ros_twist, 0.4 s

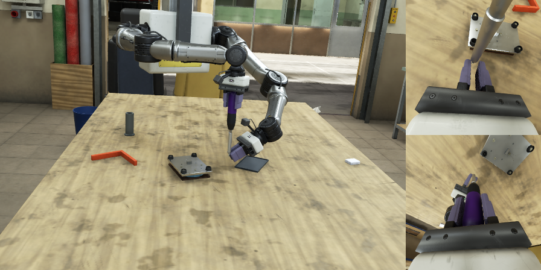R 621 5 275, 4 -3 -100, -76 -64 -1, 32. L 621 27 78, -3 -85 -53, -100 3 0, 13. Base. Camera 1943 -690 633, -87 39 -31, 39 92 6

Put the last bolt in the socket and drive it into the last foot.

right_twist: {linear: {x: -0.002, y: -0.055, z: -0.002}, angular: {x: 0.00, y: 0.00, z: 0.91}}
right_gripper: {position: 0.000}
left_twist: {linear: {x: 0.000, y: 0.000, z: 0.000}, angular: {x: 0.00, y: 0.00, z: 0.00}}
left_gripper: {position: 0.013}
cmd_vel: {linear: {x: 0.000, y: 0.000}, angular: {z: 0.000}}
